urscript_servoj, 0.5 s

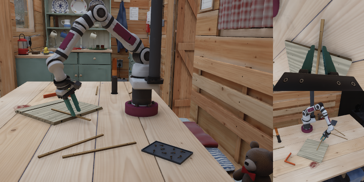R joints -26 47 97 -30 69 56, 319 112 804, -27 -31 -91, 60 68 -41, 24. Camera 188 1221 1149, -13 -97 -22, -99 12 2
servoj([-0.4529, 0.8154, 1.6975, -0.5185, 1.2083, 0.9719])
rq_move(180)

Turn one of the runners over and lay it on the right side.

servoj([-0.3590, 0.5817, 2.0598, -0.2398, 0.6604, 0.9721])
